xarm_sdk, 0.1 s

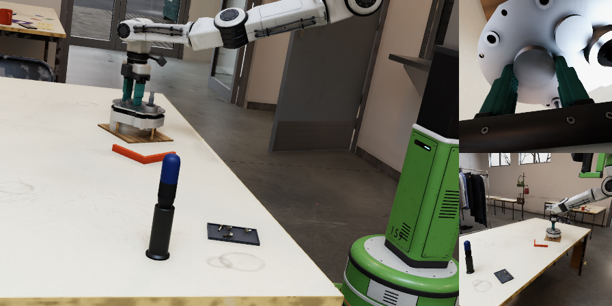R 873 -339 107, 0 0 -100, -43 90 0, 48. Base. Camera 1245 1670 553, -33 -90 -27, -94 29 17
arm.set_servo_cartesian([873.3, -339.0, 107.3, 179.8, 0.2, -154.7])
arm.set_gripper_position(437)
base.move(0.0, 0.0, 0.0)

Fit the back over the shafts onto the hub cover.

arm.set_servo_cartesian([872.7, -338.4, 104.8, 179.8, 0.1, -154.5])
arm.set_gripper_position(347)
